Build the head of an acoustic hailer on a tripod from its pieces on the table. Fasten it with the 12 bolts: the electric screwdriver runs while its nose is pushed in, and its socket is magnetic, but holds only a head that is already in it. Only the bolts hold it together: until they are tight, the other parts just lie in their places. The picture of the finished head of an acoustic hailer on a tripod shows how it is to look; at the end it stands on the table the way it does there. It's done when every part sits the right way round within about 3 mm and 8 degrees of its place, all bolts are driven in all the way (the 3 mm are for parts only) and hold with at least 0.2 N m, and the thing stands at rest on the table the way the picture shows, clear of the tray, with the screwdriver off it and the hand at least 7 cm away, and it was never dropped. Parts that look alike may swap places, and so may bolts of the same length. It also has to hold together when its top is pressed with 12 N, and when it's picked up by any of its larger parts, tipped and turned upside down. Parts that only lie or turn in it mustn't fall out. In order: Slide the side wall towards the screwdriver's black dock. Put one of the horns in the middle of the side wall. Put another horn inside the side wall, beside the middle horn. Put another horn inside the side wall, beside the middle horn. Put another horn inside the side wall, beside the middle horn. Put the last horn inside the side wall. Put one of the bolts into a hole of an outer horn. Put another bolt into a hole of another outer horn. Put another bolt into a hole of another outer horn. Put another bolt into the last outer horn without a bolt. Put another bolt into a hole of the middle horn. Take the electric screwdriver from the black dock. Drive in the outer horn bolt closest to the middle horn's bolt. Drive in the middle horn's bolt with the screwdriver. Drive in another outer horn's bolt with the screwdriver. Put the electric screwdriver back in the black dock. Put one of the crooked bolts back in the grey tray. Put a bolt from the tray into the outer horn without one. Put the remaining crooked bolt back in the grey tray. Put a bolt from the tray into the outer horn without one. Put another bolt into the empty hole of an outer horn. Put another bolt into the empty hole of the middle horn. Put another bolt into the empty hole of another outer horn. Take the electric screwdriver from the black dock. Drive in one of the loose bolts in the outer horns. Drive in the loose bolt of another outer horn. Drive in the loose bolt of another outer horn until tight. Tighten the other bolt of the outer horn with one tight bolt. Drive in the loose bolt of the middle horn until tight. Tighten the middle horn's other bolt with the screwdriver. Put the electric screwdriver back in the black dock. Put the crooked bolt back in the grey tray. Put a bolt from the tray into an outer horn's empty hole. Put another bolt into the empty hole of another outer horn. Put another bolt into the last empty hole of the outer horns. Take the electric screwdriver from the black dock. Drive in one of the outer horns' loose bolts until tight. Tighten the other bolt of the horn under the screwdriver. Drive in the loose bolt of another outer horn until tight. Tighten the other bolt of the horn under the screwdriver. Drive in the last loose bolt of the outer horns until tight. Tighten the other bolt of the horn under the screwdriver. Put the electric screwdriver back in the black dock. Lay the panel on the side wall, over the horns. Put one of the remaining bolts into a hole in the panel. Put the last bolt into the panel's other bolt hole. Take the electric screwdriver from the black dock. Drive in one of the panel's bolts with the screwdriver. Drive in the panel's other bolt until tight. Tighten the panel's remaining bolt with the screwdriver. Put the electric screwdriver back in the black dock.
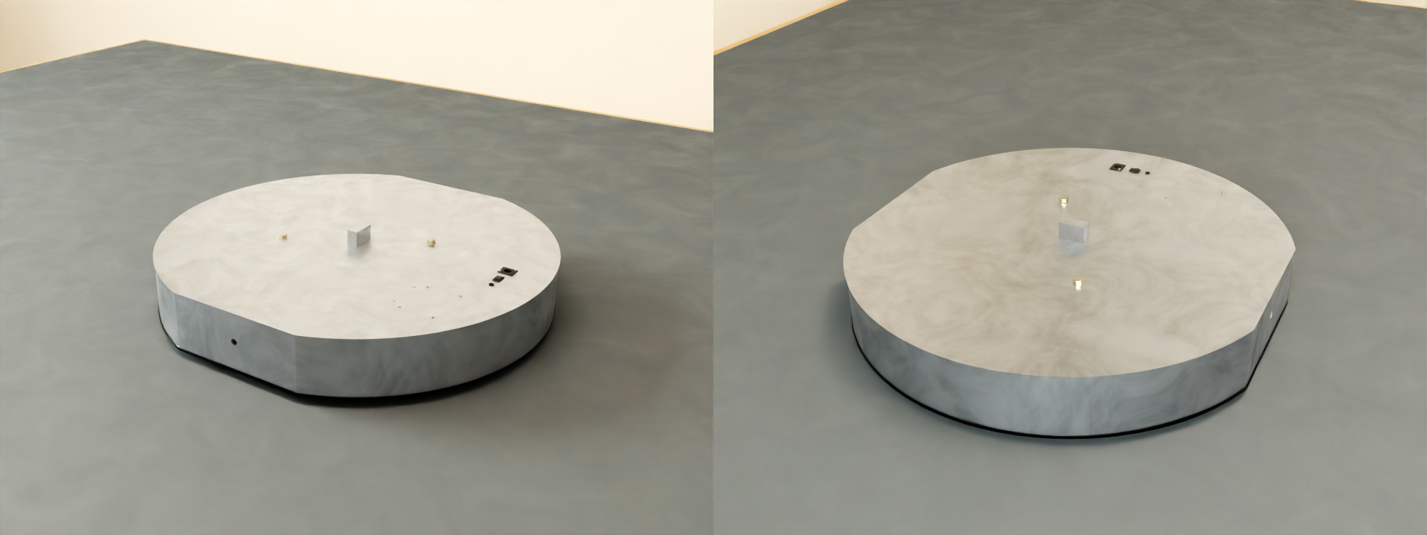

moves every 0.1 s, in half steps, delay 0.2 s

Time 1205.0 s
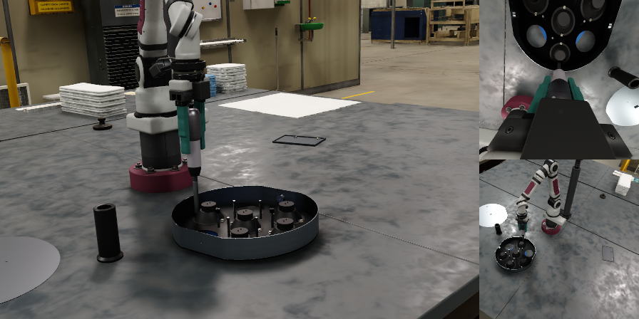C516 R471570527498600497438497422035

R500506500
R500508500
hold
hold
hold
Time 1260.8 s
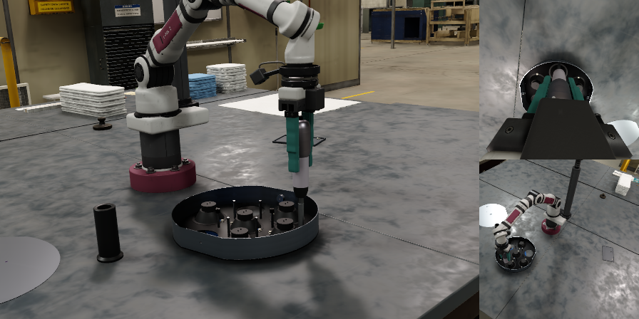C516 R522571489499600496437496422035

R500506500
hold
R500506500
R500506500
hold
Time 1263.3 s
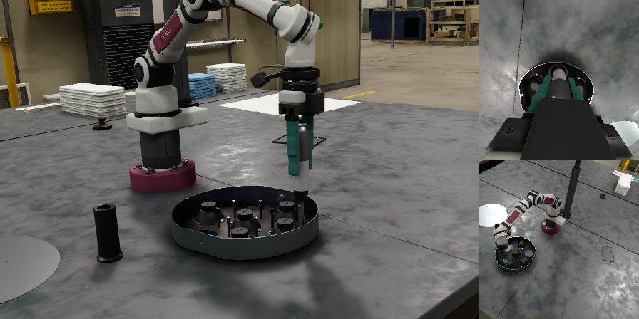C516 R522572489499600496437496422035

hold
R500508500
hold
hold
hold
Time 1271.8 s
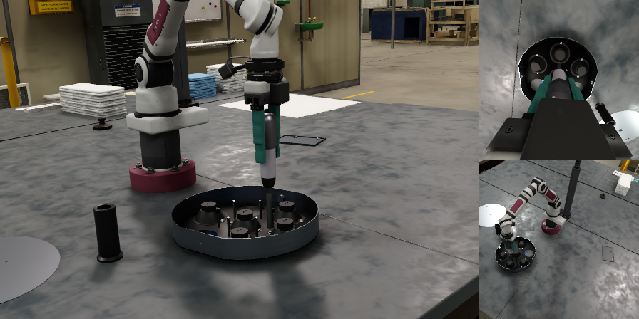C516 R508569499499600498437498422035

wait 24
R500500500
R502504502498500502500
R502506504
R502502502498500500500
R500498500
R500498500
hold
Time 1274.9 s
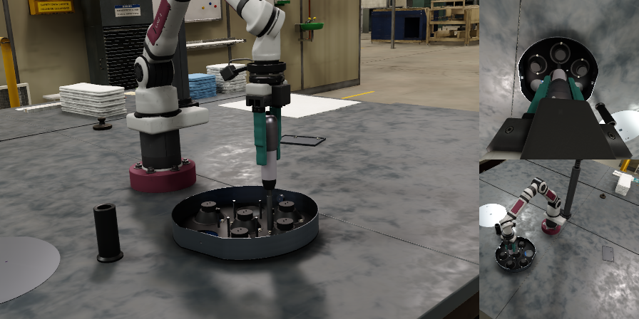C516 R508570499499600496438496422035

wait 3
R498498500
R498498500498500500500
R498498502498500498500
R498498502
hold
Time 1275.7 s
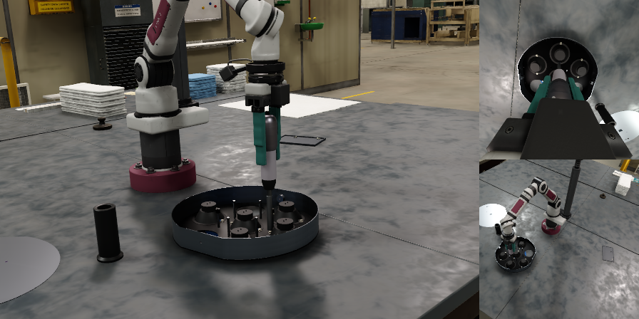C516 R508570499500600495438496422035

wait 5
R500500500
R500504500
R500508500
R500508500
R500510500
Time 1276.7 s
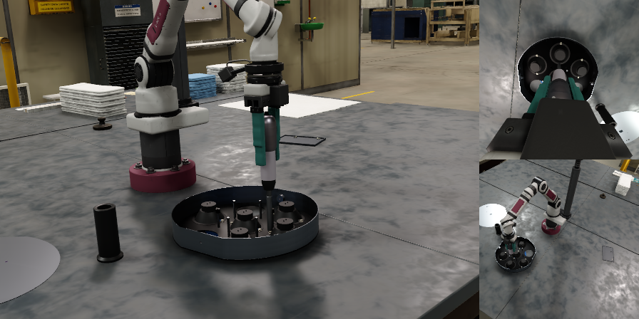C516 R508571499500600495438496422035

hold
hold
hold
hold
R500506500
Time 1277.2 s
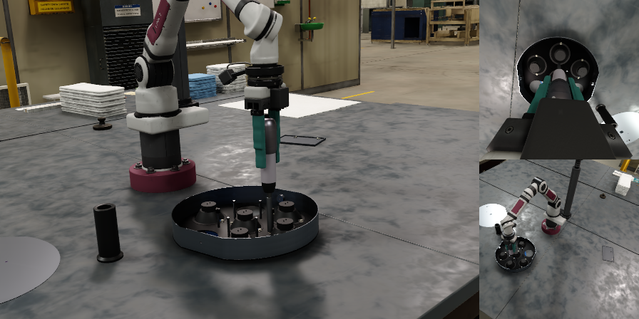C516 R508571499500600495437496422035

hold
R500506500
R500508500
hold
hold
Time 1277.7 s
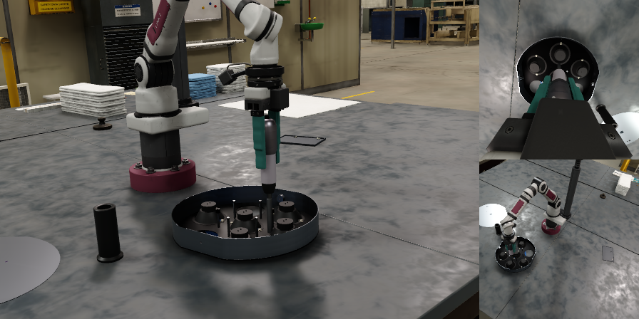C516 R508572499500600495438496422035

hold
hold
hold
hold
hold
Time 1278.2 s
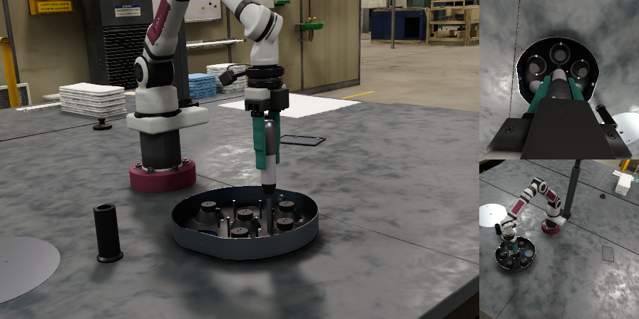C516 R508572499500600495438496422035

hold
hold
R500508500
hold
R500506500
hold
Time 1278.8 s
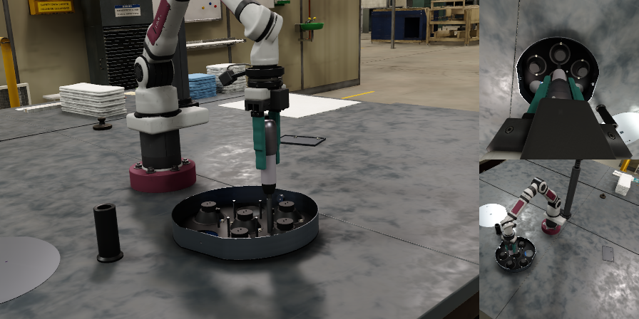C516 R508572499499600495438496422035

hold
hold
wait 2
R500508502
hold
hold
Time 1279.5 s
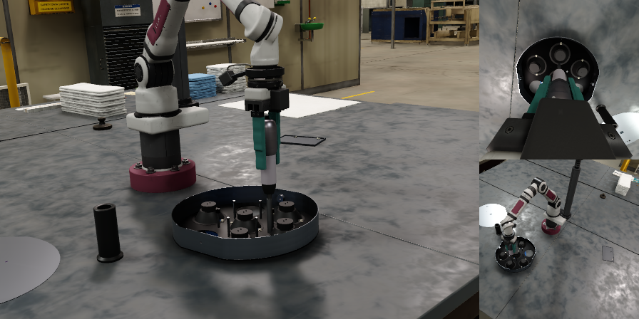C516 R508572499499600495438496422035

R500506500
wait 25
R500504500
R500498500
R500496500
R500498500
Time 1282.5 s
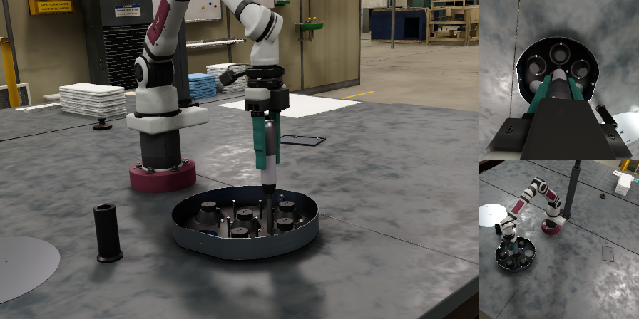C516 R508572499499600495438496422035

hold
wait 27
R500490500
R498472500
R498450498
R496438496
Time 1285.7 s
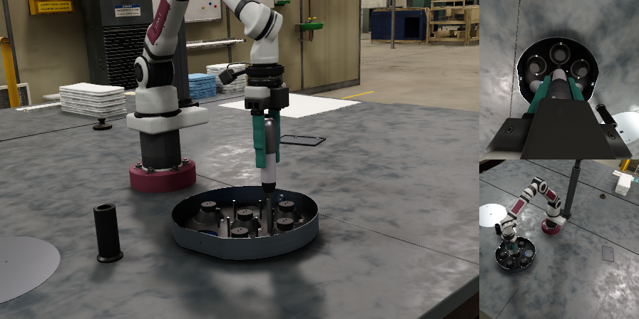C516 R508570499500600495438496422035

R490444475
R485454443
R479474423502500502500
R477494419502500500500
R480514429502500500500
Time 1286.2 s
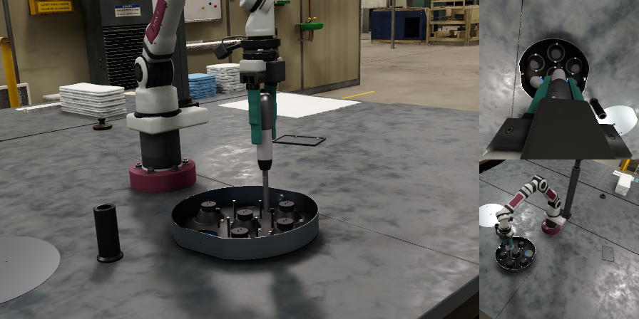C516 R505557492499600496437496422035

R485526445
R490530467
R495526484
R500518494
hold
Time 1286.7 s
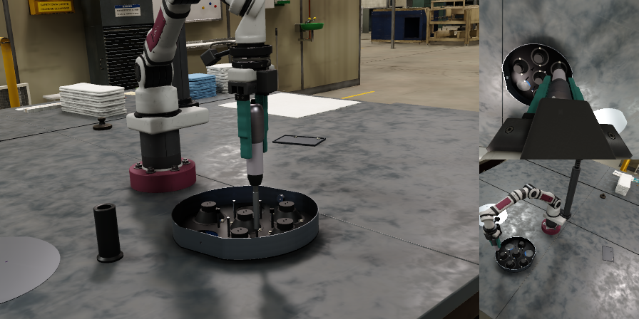C516 R501562478499600498437498422035

hold
hold
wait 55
R500506502
R498524506
R496534508
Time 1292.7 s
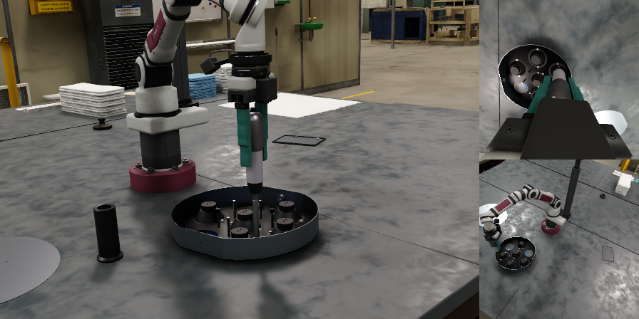C516 R501564477499600497437497422035

R496526508
hold
hold
hold
hold
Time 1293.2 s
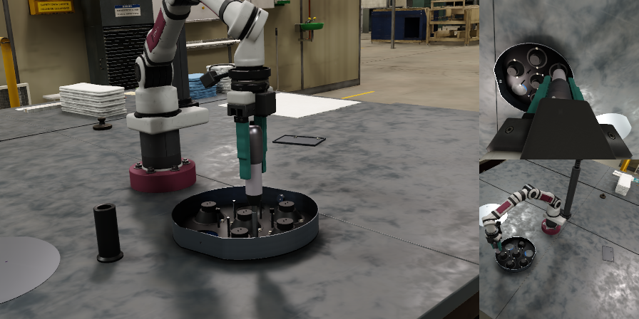C516 R501570479499600497437497422035

hold
hold
hold
hold
R502498500500500502500
hold
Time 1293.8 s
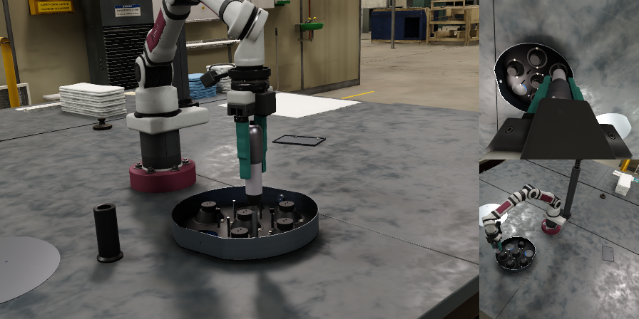C516 R501570479499600498437497422035

hold
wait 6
R500500500
R500502500
hold
hold
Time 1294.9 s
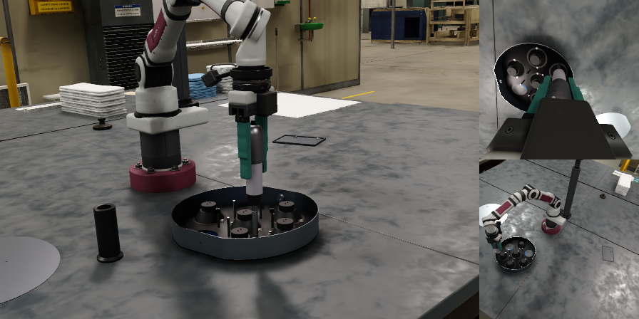C516 R501570479498600498437497422035

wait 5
R500502500
R500506500
R500508500
hold
R500506500
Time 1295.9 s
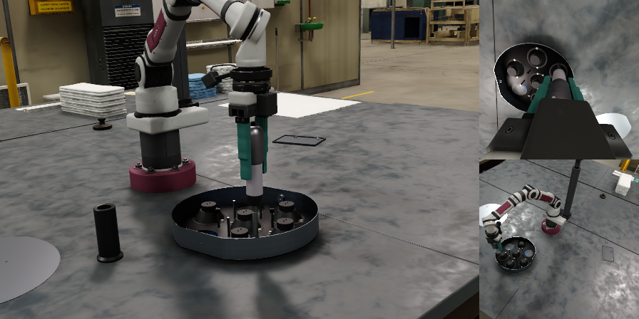C516 R501570479498600498437497422035

hold
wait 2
R500502500
R500500500
R500500500
hold
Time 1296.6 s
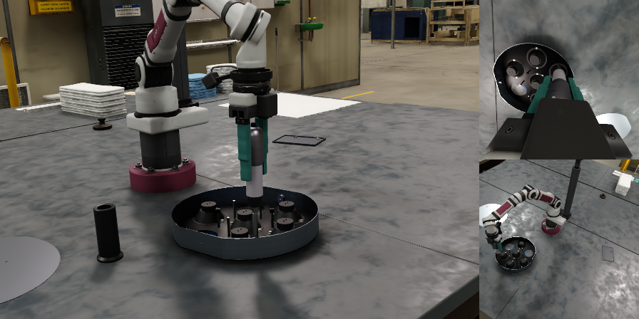C516 R501570479498600498437497422035

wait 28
R500504500
R500506500
hold
hold
R500506500
hold
hold
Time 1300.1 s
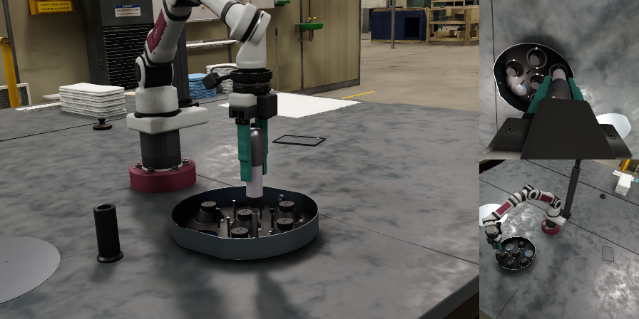C516 R501571479498600498437497422035

hold
R500506500
hold
R500506500
R500506500
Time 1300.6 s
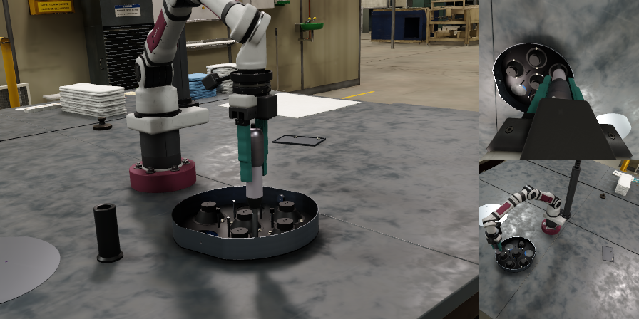C516 R501571479498600498437497422035

hold
R500506500
R500506500
hold
R500506500
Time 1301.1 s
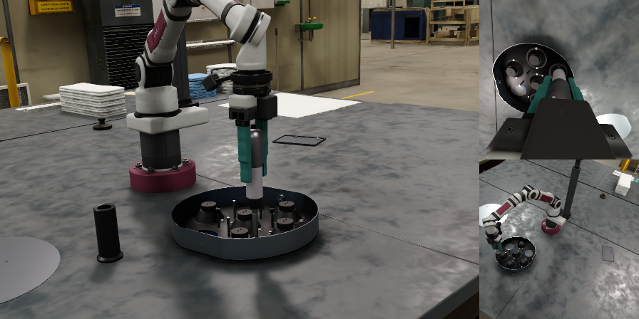C516 R501571479498600498438497422035

hold
R500506500
R500506500
hold
R500506500
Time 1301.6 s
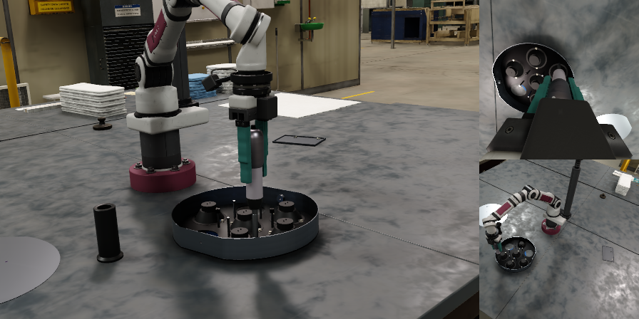C516 R501572479498600498438497422035

hold
R500506500
hold
R500506500
R500506500
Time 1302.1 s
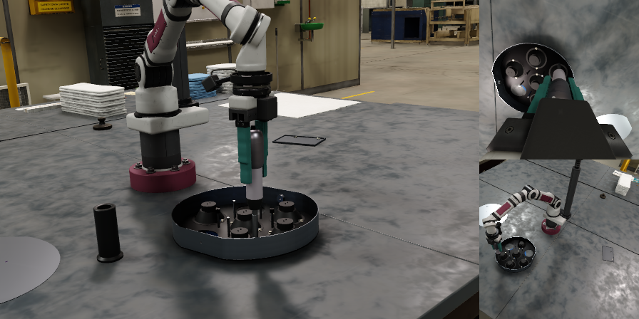C516 R501572479498600498438497422035

hold
hold
hold
R500506500
hold
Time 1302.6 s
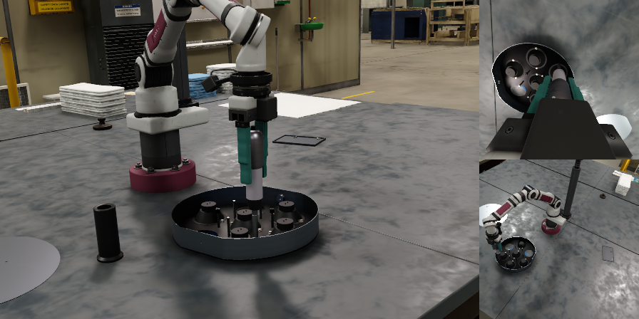C516 R501572479498600498438497422035

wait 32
R500504500
R500498500
R500496500
R500498500
hold
hold
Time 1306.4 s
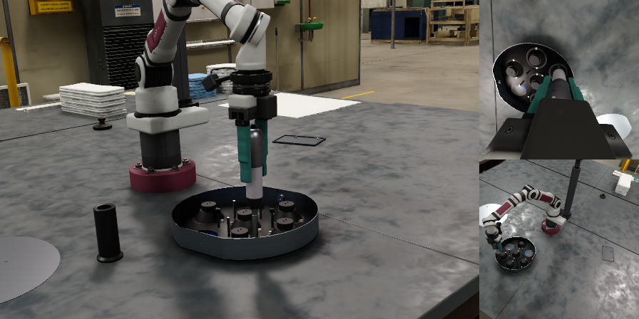C516 R501571479498600498438497422035

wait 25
R500492500
R500476500
R498454500
R496442504
R481450515
R456472535
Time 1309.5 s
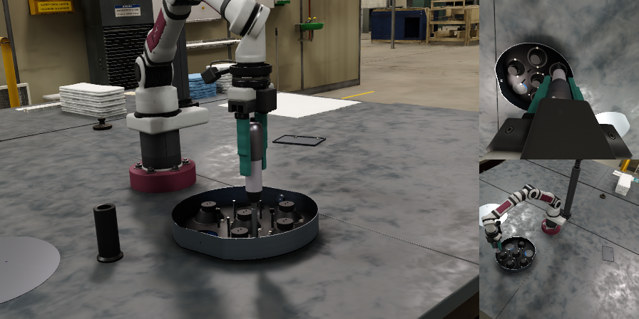C516 R501565479498600497437497422035

R440494544500500498500
R440510544
R454522533
R473530520
R488530509
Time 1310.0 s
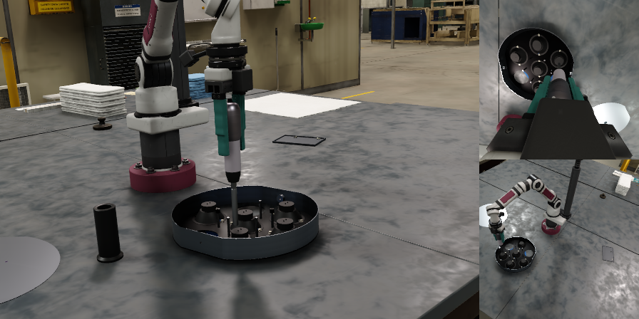C516 R489562488500600496438497422035

R496524502
R500516500
hold
hold
hold
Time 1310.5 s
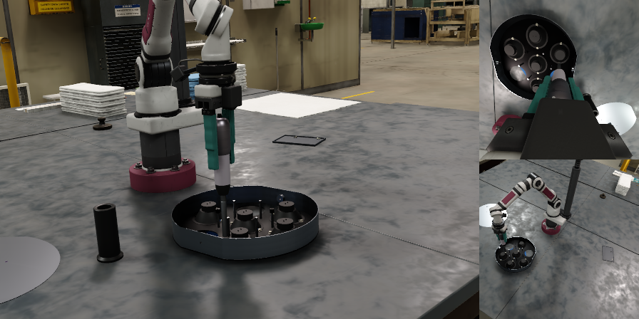C516 R487569489499600497437497422035

R500498500
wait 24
R500500500
R500504500
R502506500500500502500
hold
hold
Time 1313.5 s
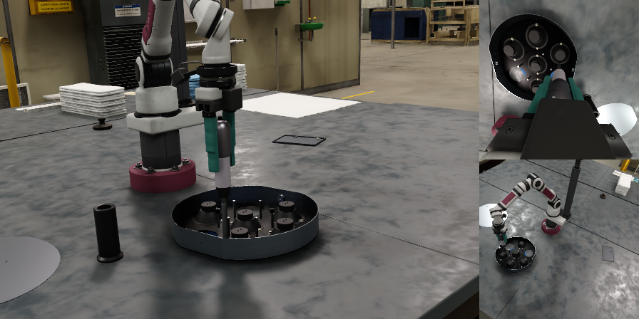C516 R487570489498600497438497422035

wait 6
R502498498502500502500
hold
hold
hold
hold
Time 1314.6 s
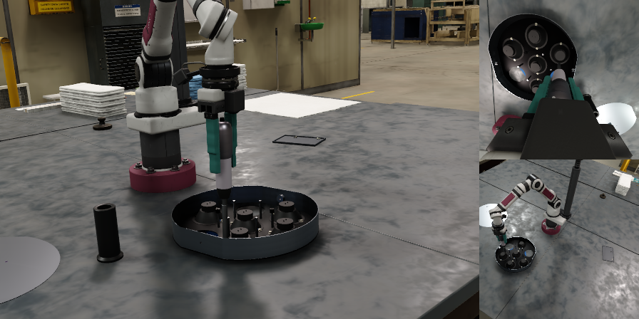C516 R487570489498600498438497422035

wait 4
R500502500
R500504500
R500506500
R500506500
hold
hold
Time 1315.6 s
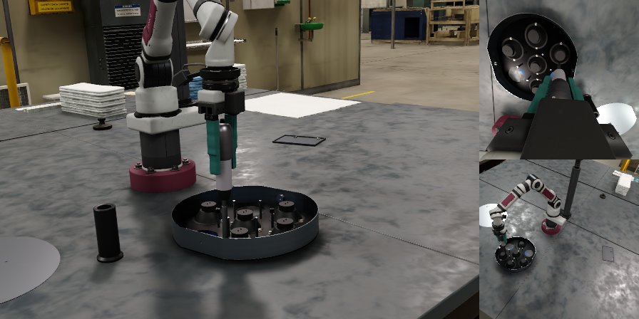C516 R487570489497600498438497422035

R500504500
R500506500
hold
hold
R500504500
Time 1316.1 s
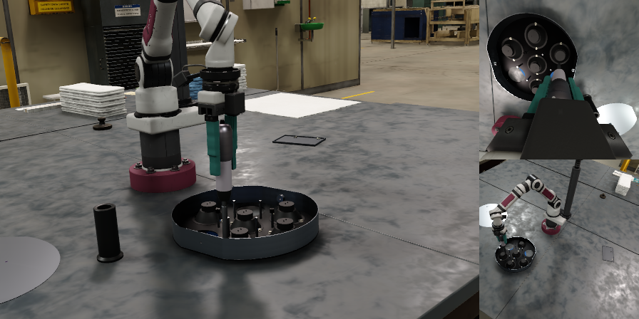C516 R487571489497600498438497422035

R500506500
hold
hold
hold
R500506500
